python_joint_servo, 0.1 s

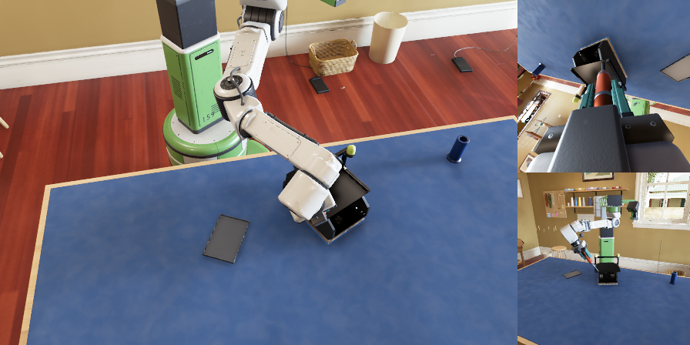R joints 58 88 -78 56 113 -109 28, 844 -290 992, -18 51 -84, -42 -81 -41, 30. Torso joints 374. Base. Camera 1194 -802 1819, -49 44 -75, 67 74 0
arm.servo_j([1.017, 1.532, -1.355, 0.983, 1.978, -1.906, 0.483])
arm.gripper.move(0.030)
torso.move(0.374)
base.move(0.000, 0.000, 0.000)

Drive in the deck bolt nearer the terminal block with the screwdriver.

arm.servo_j([1.027, 1.532, -1.358, 1.008, 1.969, -1.888, 0.492])
arm.gripper.move(0.000)
